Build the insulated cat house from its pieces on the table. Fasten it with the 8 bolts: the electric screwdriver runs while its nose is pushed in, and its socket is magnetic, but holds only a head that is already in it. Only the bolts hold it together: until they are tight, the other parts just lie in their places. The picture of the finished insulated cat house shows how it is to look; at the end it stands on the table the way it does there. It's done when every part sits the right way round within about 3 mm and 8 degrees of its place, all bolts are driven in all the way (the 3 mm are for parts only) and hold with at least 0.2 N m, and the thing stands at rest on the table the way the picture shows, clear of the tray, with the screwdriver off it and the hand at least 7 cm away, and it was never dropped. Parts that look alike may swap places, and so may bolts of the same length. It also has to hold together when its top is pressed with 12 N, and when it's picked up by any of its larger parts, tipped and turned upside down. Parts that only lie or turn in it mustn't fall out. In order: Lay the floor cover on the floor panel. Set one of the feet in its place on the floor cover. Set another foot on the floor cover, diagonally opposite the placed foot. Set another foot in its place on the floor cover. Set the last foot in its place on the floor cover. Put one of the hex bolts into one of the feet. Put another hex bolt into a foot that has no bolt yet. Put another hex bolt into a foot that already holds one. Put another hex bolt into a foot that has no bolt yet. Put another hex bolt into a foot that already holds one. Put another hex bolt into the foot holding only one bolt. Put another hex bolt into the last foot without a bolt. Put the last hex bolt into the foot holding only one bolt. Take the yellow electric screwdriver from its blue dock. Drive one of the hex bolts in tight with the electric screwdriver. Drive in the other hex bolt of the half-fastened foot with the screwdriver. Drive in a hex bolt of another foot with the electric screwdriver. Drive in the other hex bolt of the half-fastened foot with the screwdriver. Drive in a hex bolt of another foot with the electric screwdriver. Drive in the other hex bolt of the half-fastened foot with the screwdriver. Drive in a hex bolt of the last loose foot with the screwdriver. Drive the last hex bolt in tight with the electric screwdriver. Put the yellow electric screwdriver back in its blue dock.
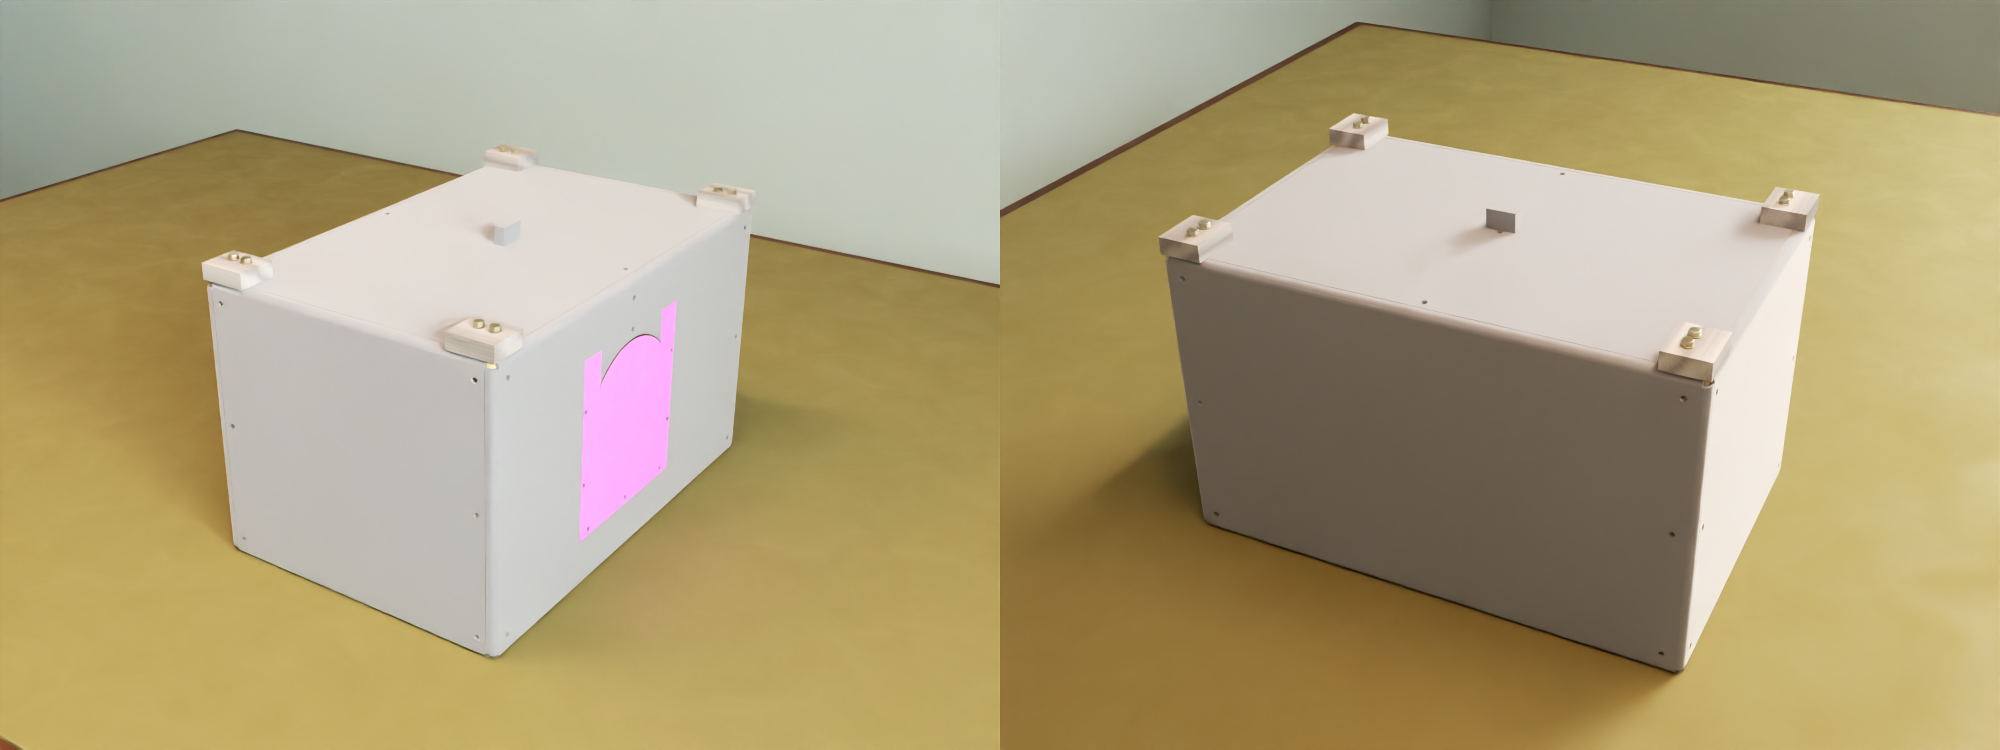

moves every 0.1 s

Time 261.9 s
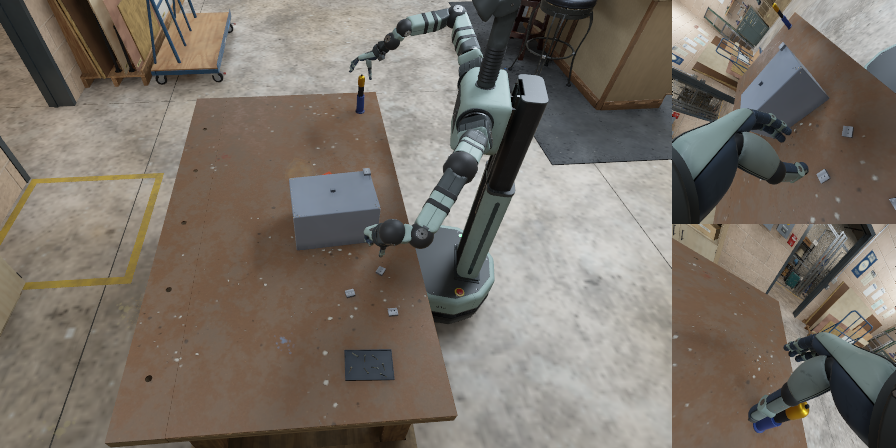C548 R532742695480597488412487546081t513490603i518589604m503589605r489590602e630682703 L535751449502600499539498408042t513488604i520433605m505434605r491466555e589687466

hold
hold
hold
hold
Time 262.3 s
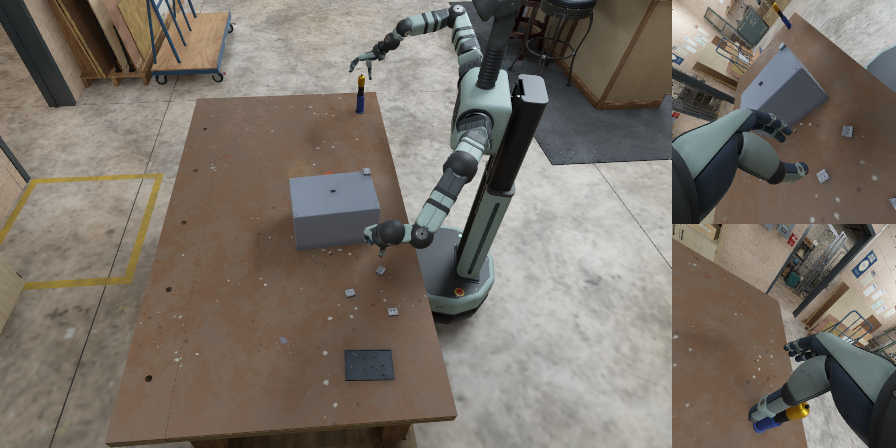C548 R532742694480597488412487546081t513490603i518589604m503589605r489590602e630682703 L535751449502600499539498408042t513488604i520433605m505434605r491466555e589686466

hold
hold
hold
L502499501500499500500
L503499502500497500500
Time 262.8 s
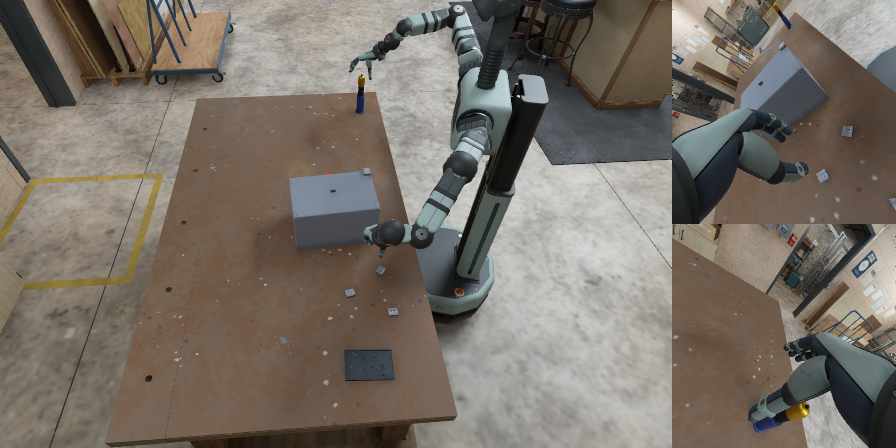C548 R532742694480597488412487546081t513490603i518589604m503589605r489590602e630682703 L535751449503600499539498408042t513488604i520433605m505434605r491466555e589686466

L504504506500494501500
L505511510500491501500
L507520514500488501500
L508529517500485501500
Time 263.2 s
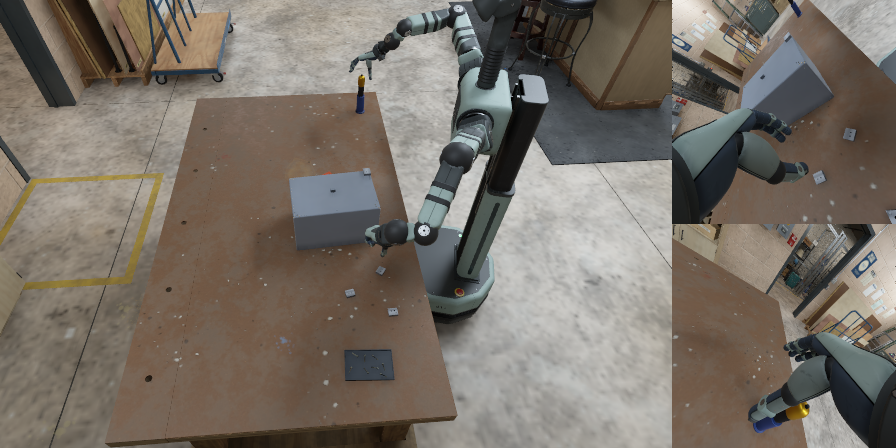C548 R532742694480597488412487546081t513490603i518589604m503589605r489590602e630682703 L536754452502600499548498412042t513488604i520433605m505434605r491466555e585680471

L509535519500484501500
L510538519500485500500
L510539519500486500500
L510540519500486501500
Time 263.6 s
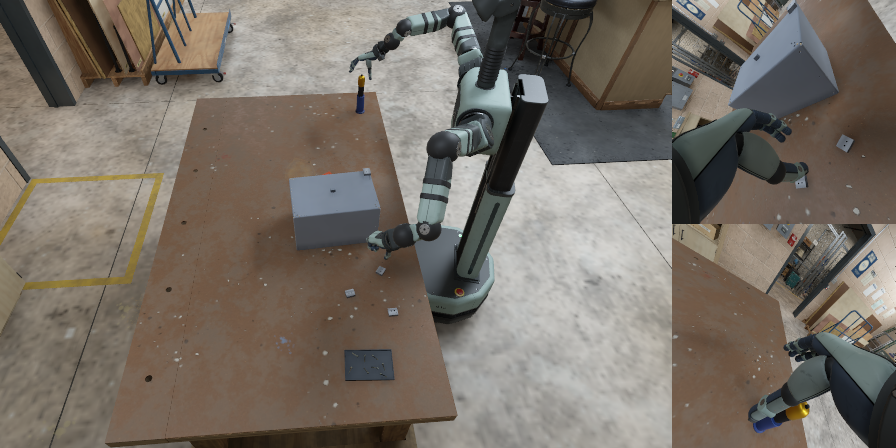C548 R532742695480597488412487546081t513490603i518589604m503589605r489590602e630682703 L540770459502600500566499425042t513488604i520433605m505434605r491466555e577678477

L511540518500486501500
L511540517500486501500
L509537514500488501500
L507533510500490501500
